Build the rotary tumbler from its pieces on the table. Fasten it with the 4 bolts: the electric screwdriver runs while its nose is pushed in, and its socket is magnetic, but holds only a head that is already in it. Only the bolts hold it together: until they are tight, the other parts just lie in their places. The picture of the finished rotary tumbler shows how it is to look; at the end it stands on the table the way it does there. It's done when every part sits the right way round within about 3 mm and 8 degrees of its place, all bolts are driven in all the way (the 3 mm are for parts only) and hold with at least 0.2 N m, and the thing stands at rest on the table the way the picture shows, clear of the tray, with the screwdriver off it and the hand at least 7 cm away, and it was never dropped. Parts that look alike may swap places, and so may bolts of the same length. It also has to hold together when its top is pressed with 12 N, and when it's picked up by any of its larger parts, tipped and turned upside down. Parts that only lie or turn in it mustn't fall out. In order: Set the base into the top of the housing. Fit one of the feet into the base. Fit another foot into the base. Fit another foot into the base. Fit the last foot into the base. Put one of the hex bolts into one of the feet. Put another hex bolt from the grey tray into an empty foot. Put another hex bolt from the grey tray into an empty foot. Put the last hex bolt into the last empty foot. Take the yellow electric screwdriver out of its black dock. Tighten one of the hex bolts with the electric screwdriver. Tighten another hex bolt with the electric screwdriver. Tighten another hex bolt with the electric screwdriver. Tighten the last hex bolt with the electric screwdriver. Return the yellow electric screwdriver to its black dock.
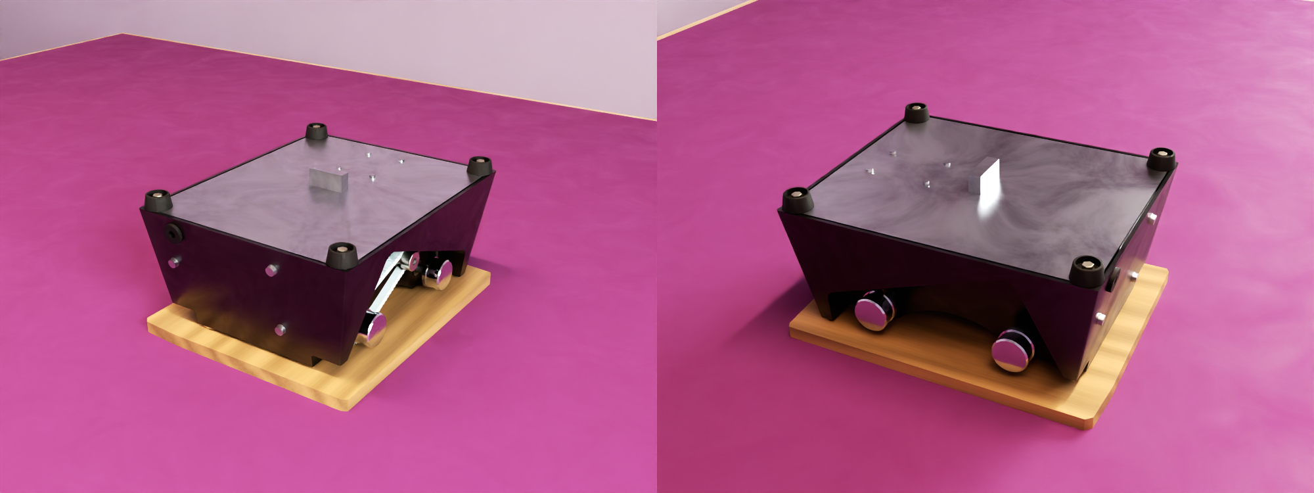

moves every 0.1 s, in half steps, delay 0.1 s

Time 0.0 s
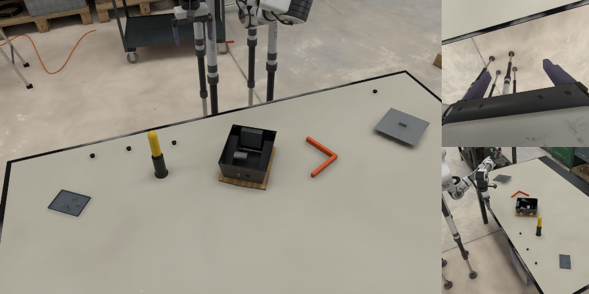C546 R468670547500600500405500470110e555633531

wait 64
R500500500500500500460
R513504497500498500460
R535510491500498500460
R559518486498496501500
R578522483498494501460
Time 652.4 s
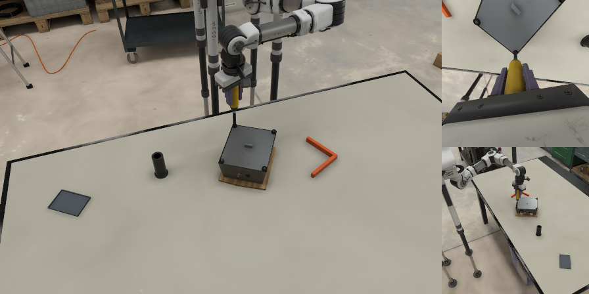C546 R504688482501600510420507440030e580633523

R501498510490500501500
R502498511491500502500
R502498511490500501500
R501498510493500501500
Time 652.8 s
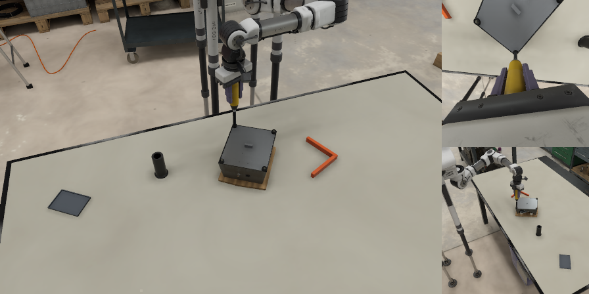C546 R504688484500600503420502440030e583632525

R500500506
hold
hold
R500502500
hold
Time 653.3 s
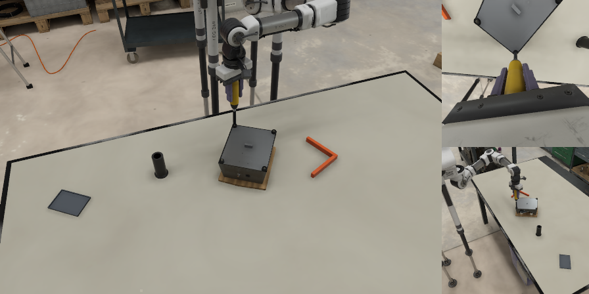C546 R504688485500600499420500440030e584632526

hold
hold
hold
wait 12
R500508500
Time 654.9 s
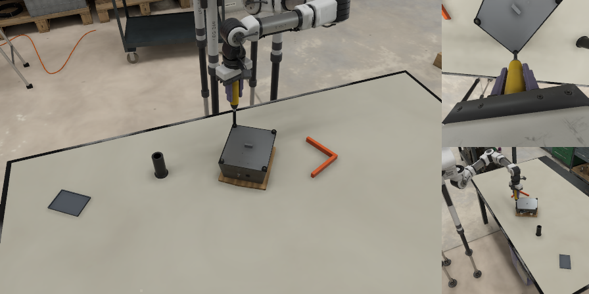C546 R504688485500600500420500440030e584632526

R500512500
hold
R500506500
hold
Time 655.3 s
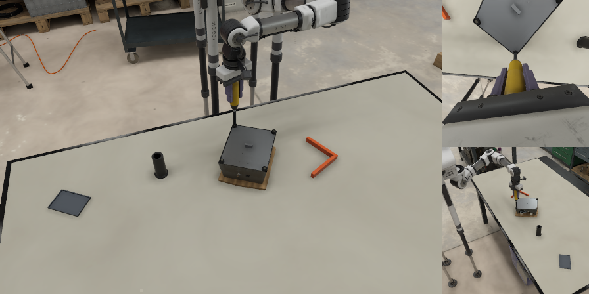C546 R504688485500600500420500440030e584632526

R500508500
hold
hold
hold
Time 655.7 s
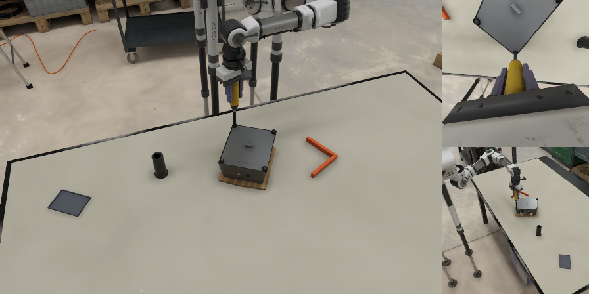C546 R504689485500600500420500440030e584632526

R500508500
hold
hold
R500508500
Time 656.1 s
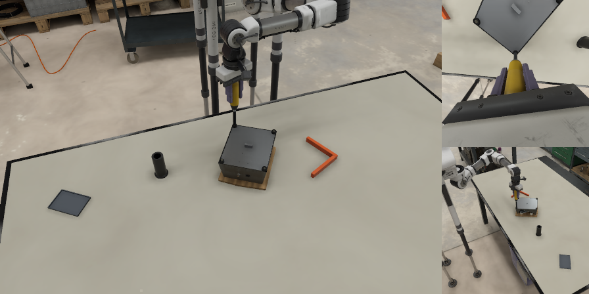C546 R504689485500600500420500440030e584632526

hold
R500508500
hold
R500510500
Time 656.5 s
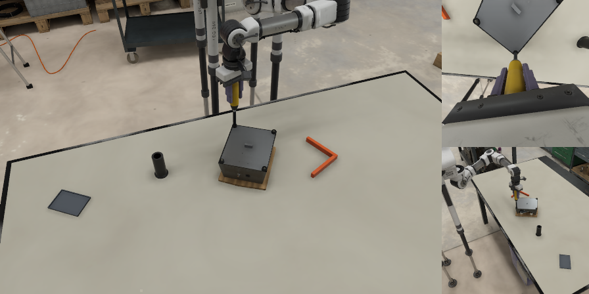C546 R504689485500600500420500440030e584632526

hold
hold
hold
hold
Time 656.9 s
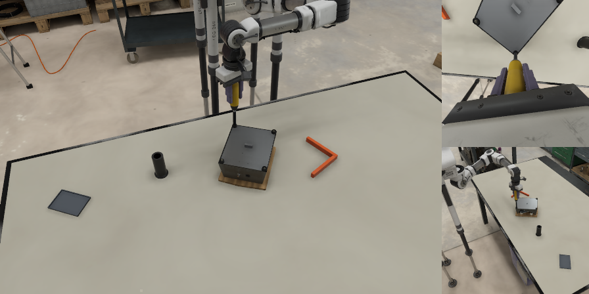C546 R504689485500600500420500440030e584632526

hold
hold
R500508500
hold
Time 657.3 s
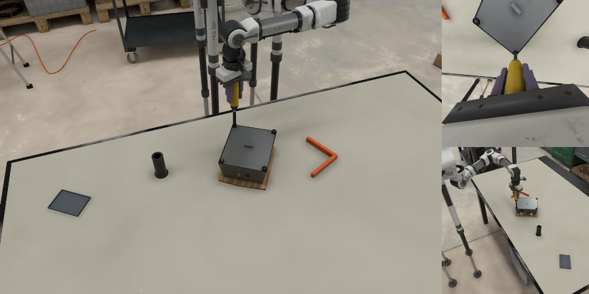C546 R504689485500600500420500440030e584632526

R500510500
hold
hold
hold
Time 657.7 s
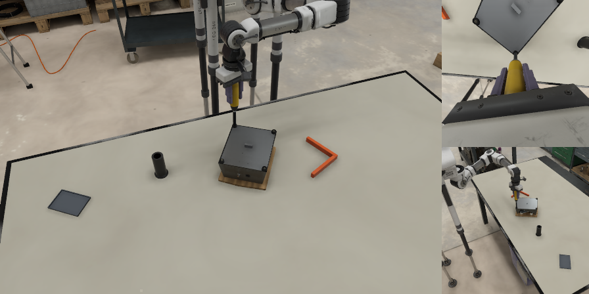C546 R504690485500600500420500440030e584633526

hold
hold
hold
R500508500
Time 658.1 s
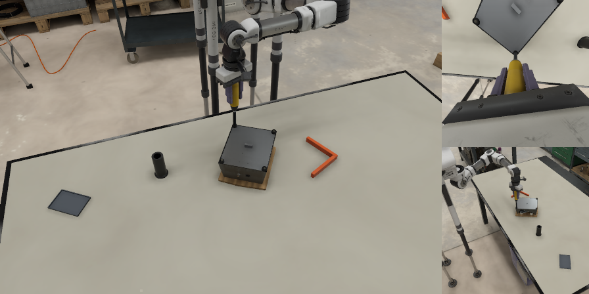C546 R504690485500600500420500440030e584633526

hold
R500510500
hold
hold
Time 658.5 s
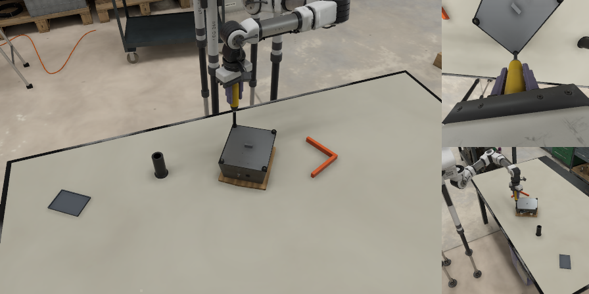C546 R504690485500600500420500440030e584633526

hold
hold
hold
hold
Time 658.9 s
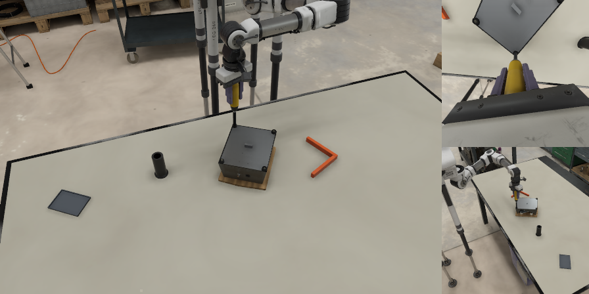C546 R504690485500600500420500440030e584633526

hold
hold
hold
Re500490503
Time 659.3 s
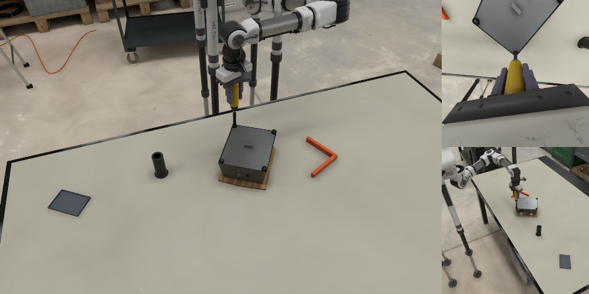C546 R504690485500600500420500440030e584633526

hold
hold
hold
hold
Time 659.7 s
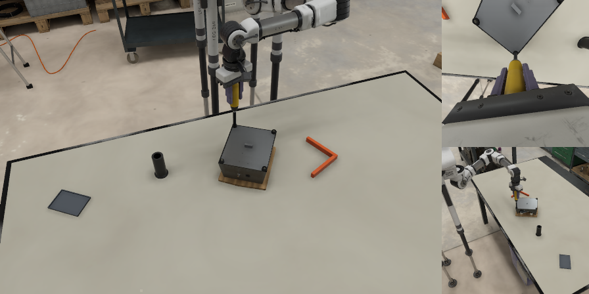C546 R504690485500600499420500440030e584631526

hold
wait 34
R501502502
R501488502
R498472494
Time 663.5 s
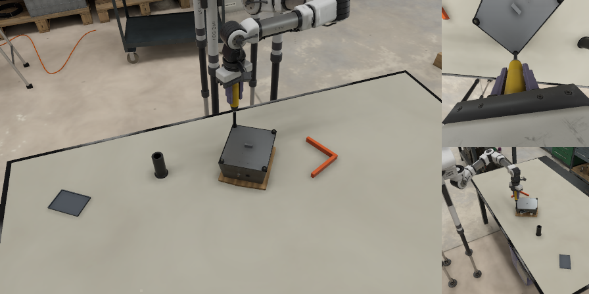C546 R504690485500600499420500440030e584631526

R491454471
R486444444
R479460418
R478478403
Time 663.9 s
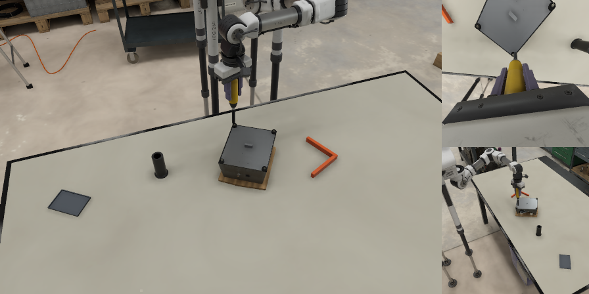C546 R503682479500600500420500440030e581628524

R477486393
R479488392499498498500
R476492395
R476500402
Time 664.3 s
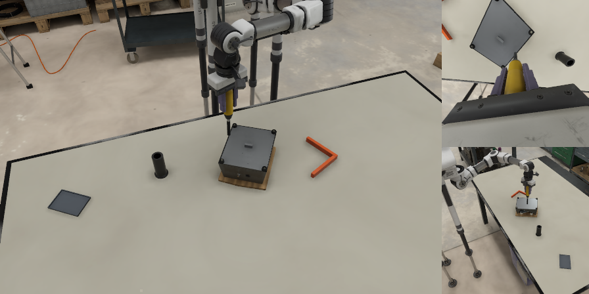C546 R498678459500600501420501440030e567628516

R479518418
R488532439
R495534467
R501526486
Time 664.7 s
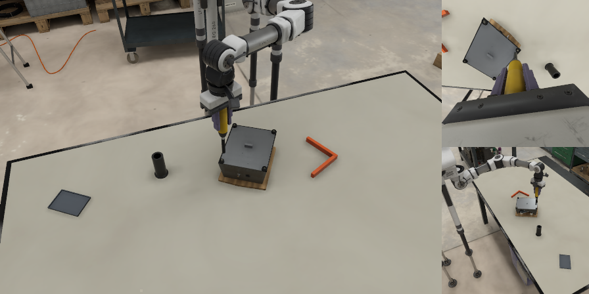C546 R494681442500600501421501439030e552632510

hold
hold
R500498500
hold
hold
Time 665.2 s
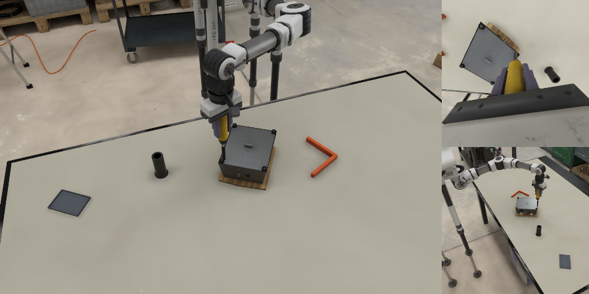C546 R494685440500600500421500439030e552634509

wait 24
R501500502501500502500
R503502500505500506500
R504502499506500510500
R506504500508500512500
R507504502506500510500
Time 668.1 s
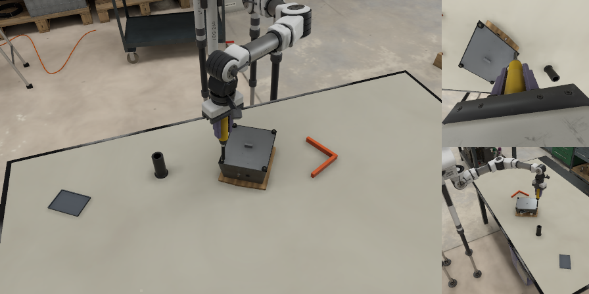C546 R495685440497600503421499439030e552635509

R506504500508500509500
R504502499507500508500
R502502499504500505500
R501502502
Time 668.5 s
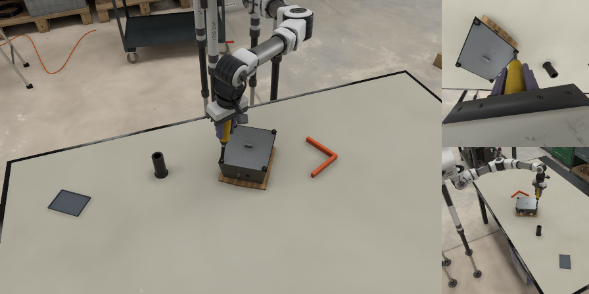C546 R496686440490599507421497439030e553638509

hold
R500500500
R500500500
hold
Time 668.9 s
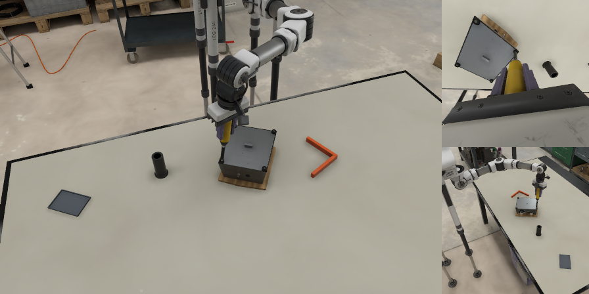C546 R496687440489599508421496439030e554638509

hold
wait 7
R499496498
hold
hold
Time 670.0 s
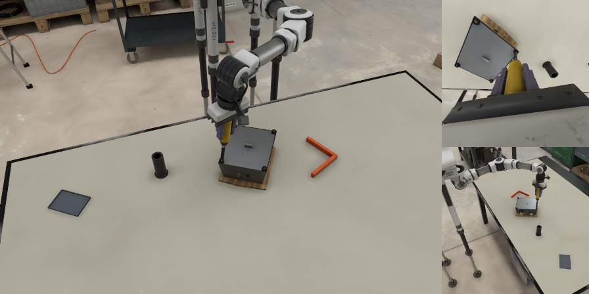C546 R496687440489599508421496439030e554638509

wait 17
R500500500
hold
hold
R500500500
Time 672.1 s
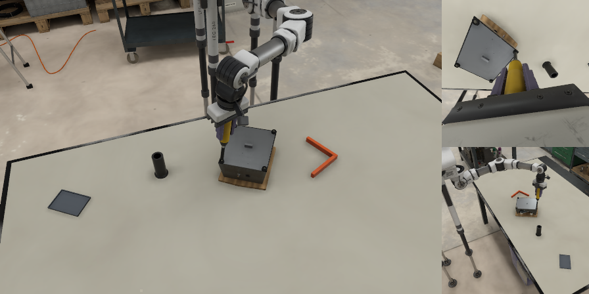C546 R496687440489599508421496439030e553638509

hold
R500502500
hold
R501502502
hold
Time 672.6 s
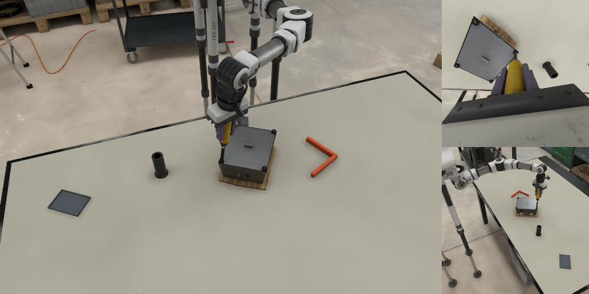C546 R496688440489599508421496439030e553638509

R500500500
R500500500
hold
hold
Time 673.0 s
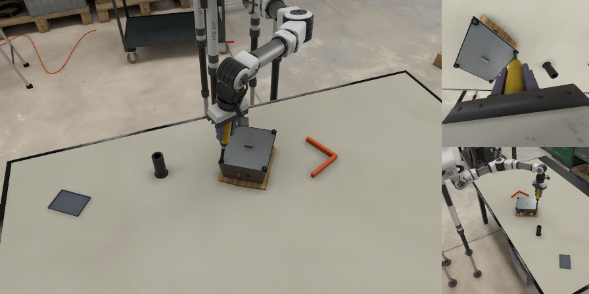C546 R496688440489599508421496439030e554639509

R500500500
hold
hold
hold
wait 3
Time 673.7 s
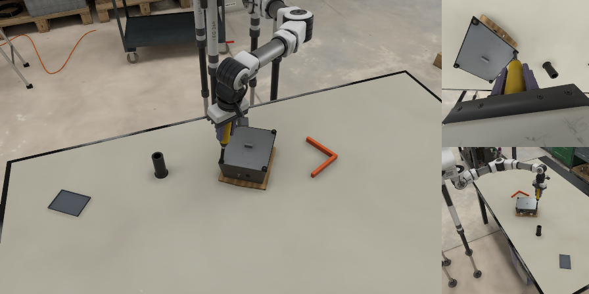C546 R496688440489599508421496439030e554639509

Re502510499
hold
hold
hold
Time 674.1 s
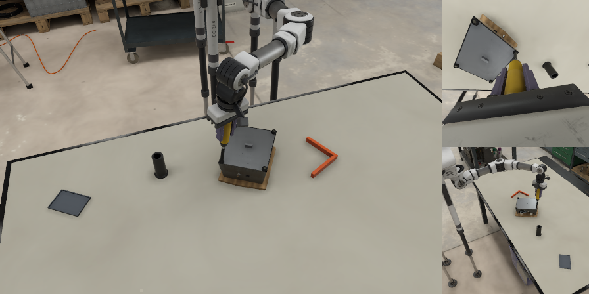C546 R496688440489599508421496439030e554640509

hold
R500500500499500498500
R497498503496500495500
R494498505495500494500
R491498508493500492500
R491498508495500491500
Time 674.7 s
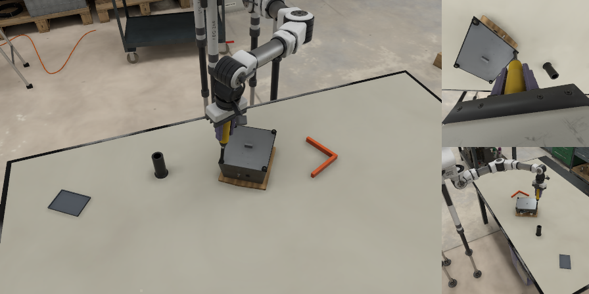C546 R495688440491599506421497439030e554639509

R491498505495500491500
R491498505495500491500
R491498508493500492500
R492500507495500494500
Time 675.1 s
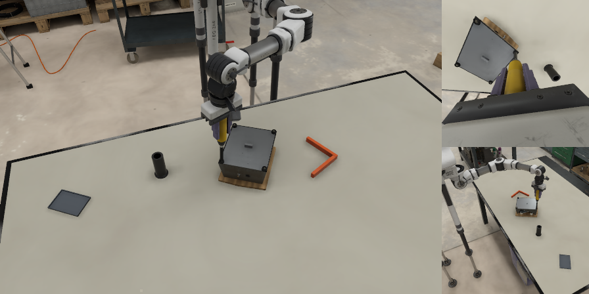C546 R493688442497600502421499439030e553637509

R495500504
hold
hold
hold
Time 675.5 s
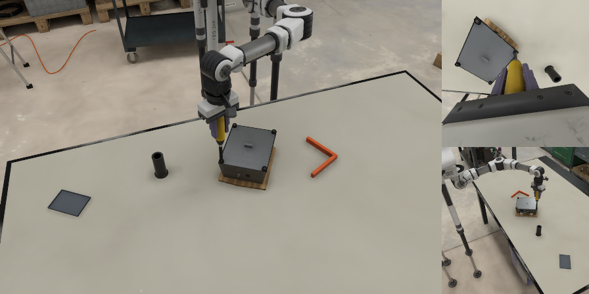C546 R492688443500600500421500439030e553636509

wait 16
R500504500
R500510500
R500512500
hold
hold
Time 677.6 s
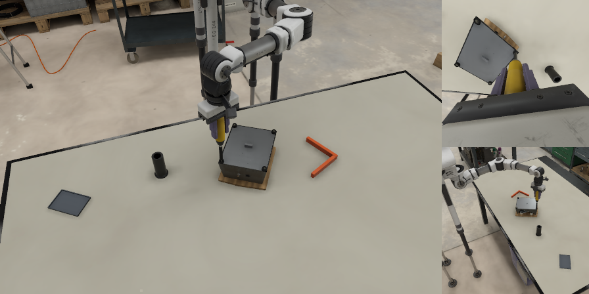C546 R492688443500600500421500439030e553637509

hold
R500510500
hold
hold
